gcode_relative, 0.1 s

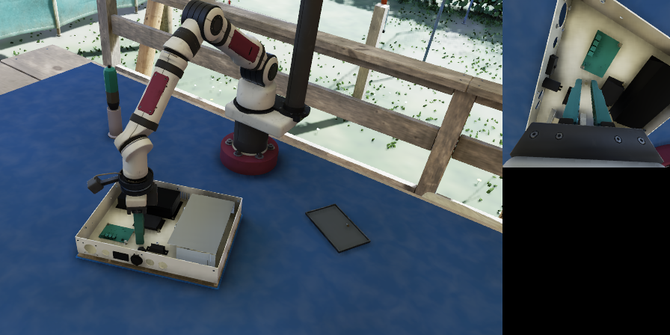R 448 -3 29, -1 0 -100, -75 -66 1, 17. Camera 969 546 768, -71 -39 -58, -54 84 9

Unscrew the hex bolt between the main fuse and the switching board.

G91 G1 X0.0 Y0.0 Z0.0 A0.0 B0.0 C0.0 S11.7
